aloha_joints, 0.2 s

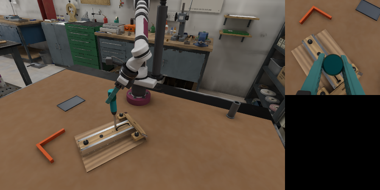R joints -24 14 110 -57 77 -85, 357 19 236, 15 -51 -84, -96 -26 -1, 34. Camera 785 337 599, -78 -30 -55, -39 92 4
[-0.424, 0.248, 1.918, -1.001, 1.350, -1.483, 0.43]

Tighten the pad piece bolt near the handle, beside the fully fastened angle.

[-0.443, 0.257, 1.912, -1.021, 1.375, -1.470, 0.31]
